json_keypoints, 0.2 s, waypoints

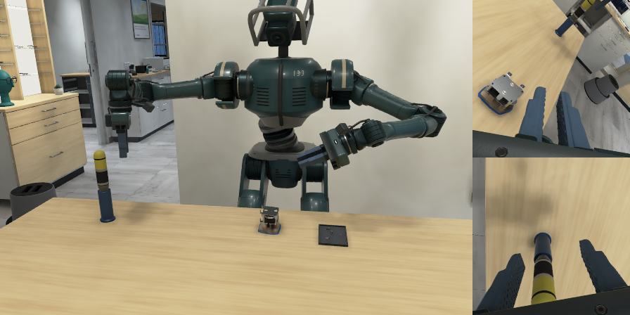R 486 -441 228, 7 -1 -100, 92 39 6, 64. L 443 88 200, 8 -92 -38, -84 -27 47, 15. Base. Camera 1529 115 530, -94 -19 -28, -19 98 -3
{"right": {"points": [478.1, -440.5, 347.5, 447.8, -457.4, 225.3, 524.6, -424.9, 230.2]}, "left": {"points": [432.9, 198.2, 246.4, 428.0, 83.1, 208.6, 457.2, 92.5, 192.3]}, "base": [0.0, 0.0, 0.000]}

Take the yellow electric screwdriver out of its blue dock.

{"right": {"points": [485.4, -483.9, 369.7, 447.6, -492.1, 248.7, 529.8, -477.0, 250.9]}, "left": {"points": [432.9, 198.1, 246.2, 428.1, 83.0, 208.5, 457.3, 92.4, 192.2]}}
